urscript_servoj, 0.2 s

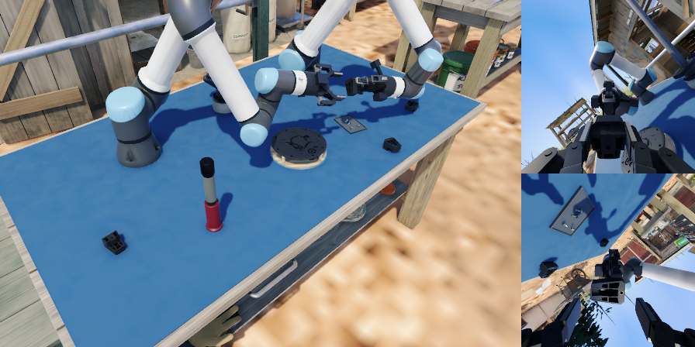R joints 35 34 118 224 56 35, 432 168 206, 33 91 -25, -61 41 68, 72. L joints -22 33 106 27 44 -61, 449 246 197, -33 -91 26, -73 7 -68, 42. Camera 1108 -781 788, -57 50 -65, 66 75 0
servoj([0.6128, 0.5887, 2.0595, 3.9071, 0.9853, 0.6089]) # right
rq_move(40) # right
servoj([-0.3846, 0.5731, 1.8507, 0.4696, 0.7710, -1.0673]) # left
rq_move(131) # left

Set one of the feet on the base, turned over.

servoj([0.6193, 0.5939, 2.0438, 3.8897, 0.9907, 0.6138]) # right
rq_move(160) # left
